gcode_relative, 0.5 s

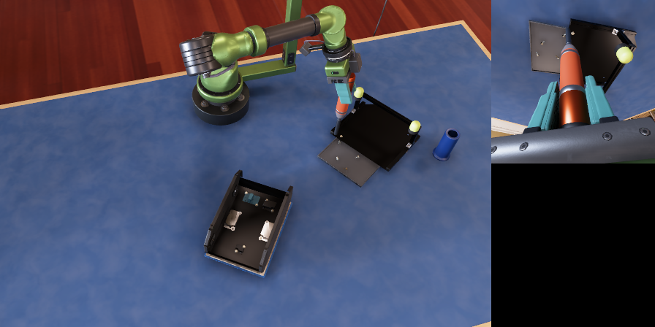R 215 288 191, 21 28 -94, -81 58 -1, 35. Camera 962 -178 1086, -55 15 -82, 26 97 0

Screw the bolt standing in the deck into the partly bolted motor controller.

G91 G1 X3.1 Y16.7 Z-10.3 A0.0 B0.0 C0.0 S0.0
